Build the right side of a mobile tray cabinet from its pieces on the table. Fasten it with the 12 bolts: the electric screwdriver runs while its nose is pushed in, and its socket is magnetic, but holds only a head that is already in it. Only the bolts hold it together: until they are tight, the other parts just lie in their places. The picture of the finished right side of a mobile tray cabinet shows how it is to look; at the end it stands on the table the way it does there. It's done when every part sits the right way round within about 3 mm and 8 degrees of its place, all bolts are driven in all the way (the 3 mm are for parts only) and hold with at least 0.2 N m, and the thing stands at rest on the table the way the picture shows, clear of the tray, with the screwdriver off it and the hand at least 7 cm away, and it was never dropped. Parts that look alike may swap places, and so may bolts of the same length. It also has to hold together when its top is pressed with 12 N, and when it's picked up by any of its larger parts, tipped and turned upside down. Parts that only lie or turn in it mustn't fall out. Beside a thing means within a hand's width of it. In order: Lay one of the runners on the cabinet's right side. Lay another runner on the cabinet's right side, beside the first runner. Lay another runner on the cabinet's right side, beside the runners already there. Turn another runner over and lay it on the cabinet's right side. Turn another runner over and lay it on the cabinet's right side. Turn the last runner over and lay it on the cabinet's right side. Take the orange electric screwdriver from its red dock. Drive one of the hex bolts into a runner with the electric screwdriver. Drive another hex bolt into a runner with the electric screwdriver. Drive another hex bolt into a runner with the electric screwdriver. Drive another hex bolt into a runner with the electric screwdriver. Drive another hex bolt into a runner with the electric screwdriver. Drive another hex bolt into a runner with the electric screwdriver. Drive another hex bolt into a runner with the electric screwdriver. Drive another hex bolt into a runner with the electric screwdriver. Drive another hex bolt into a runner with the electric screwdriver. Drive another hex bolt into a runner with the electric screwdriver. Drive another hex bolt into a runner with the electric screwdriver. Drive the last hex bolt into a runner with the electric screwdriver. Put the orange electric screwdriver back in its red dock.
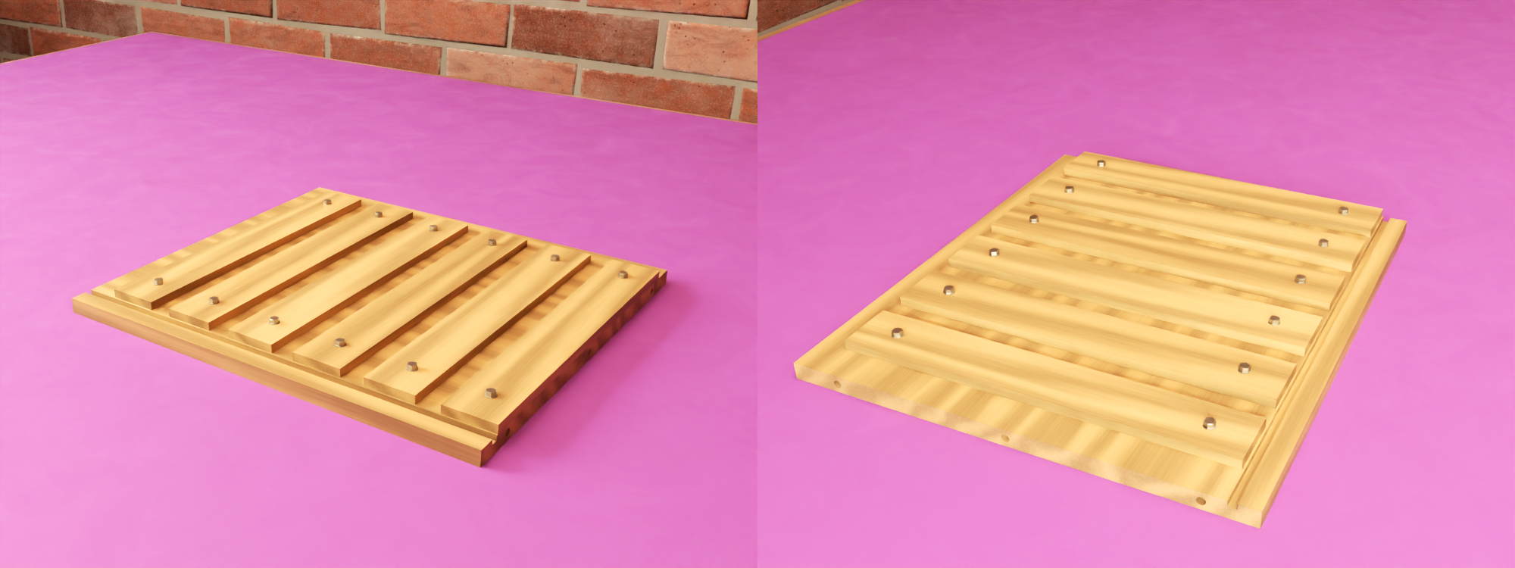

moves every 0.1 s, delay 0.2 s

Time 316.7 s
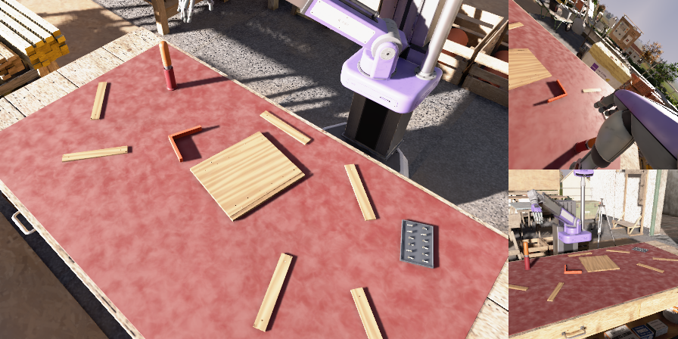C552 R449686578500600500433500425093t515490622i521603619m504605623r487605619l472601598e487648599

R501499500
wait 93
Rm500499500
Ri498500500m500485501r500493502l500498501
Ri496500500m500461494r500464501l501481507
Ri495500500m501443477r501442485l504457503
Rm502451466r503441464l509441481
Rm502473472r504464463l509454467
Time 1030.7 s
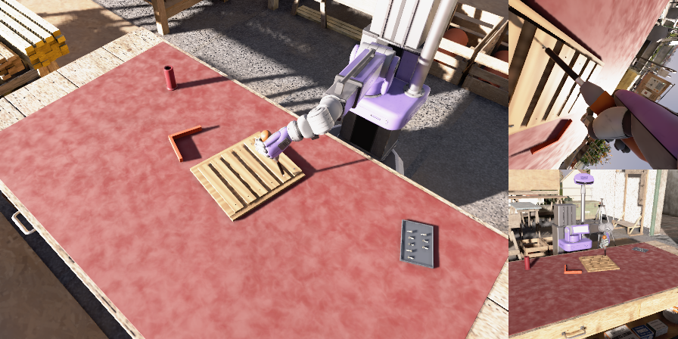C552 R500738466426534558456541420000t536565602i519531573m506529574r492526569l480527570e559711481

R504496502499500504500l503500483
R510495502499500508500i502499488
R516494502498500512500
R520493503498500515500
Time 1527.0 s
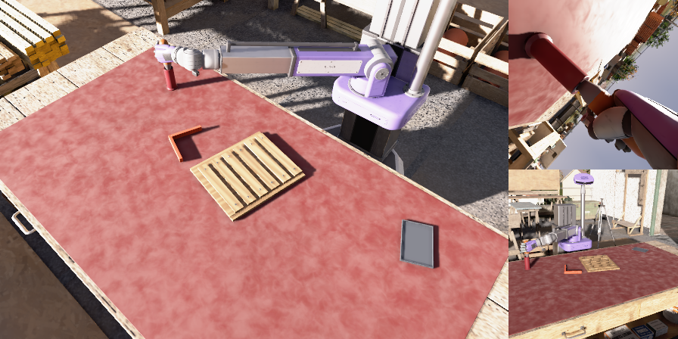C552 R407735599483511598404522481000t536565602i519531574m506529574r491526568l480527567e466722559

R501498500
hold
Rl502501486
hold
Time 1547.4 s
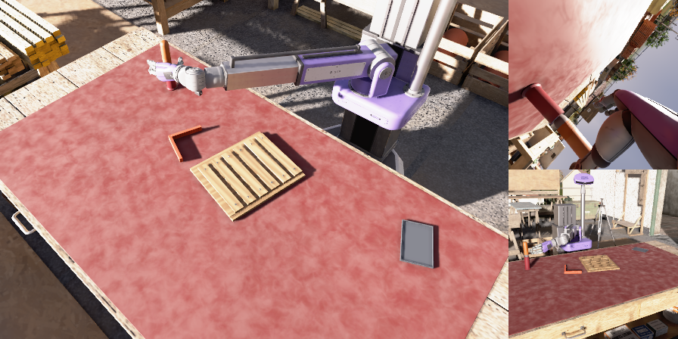C552 R413733568483512598404522481093t515490622i522603619m504605623r487607619l472601599e471721532

hold
hold
hold
hold
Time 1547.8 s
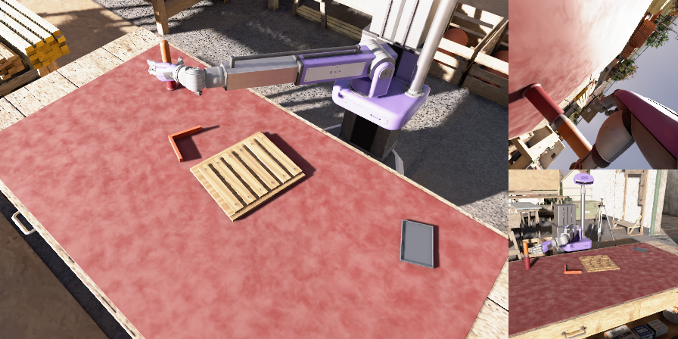C552 R413733568483512598404522481093t515490622i522603619m504605623r487607619l472601599e471721532

done
